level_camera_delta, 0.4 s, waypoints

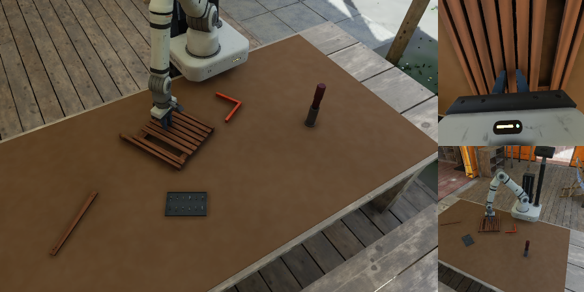R -209 1042 941, 1 100 0, -53 1 -85, 22. Base. Camera 1849, 0 78 62, 100 -1 0

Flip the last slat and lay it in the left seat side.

R500434501500500500502 B500500500
